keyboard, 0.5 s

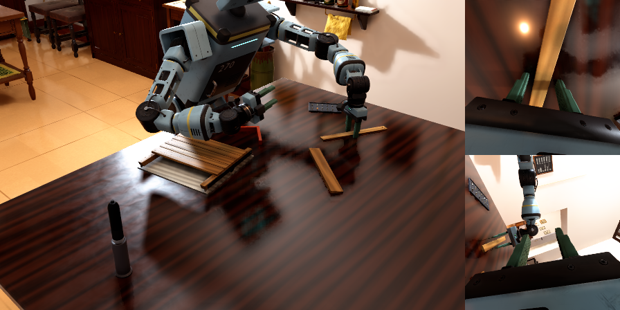R 147 693 1650, 76 -25 59, -20 -97 -15, 48. L 495 906 1761, 0 100 0, -32 0 95, 51. Base. Camera 920, 0 50 87, 100 0 0

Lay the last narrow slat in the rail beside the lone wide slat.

L> x12
